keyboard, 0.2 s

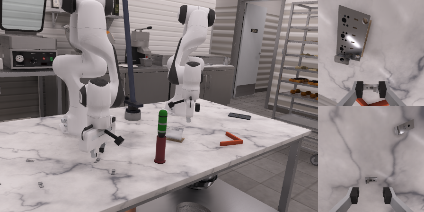R -212 454 995, 0 100 0, -36 0 -93, 42. L 176 395 1332, 0 100 0, 8 0 100, 27. Camera 1257, 2 25 97, 100 -6 0

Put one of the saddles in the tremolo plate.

L> a27 r2 s23 e7 x27
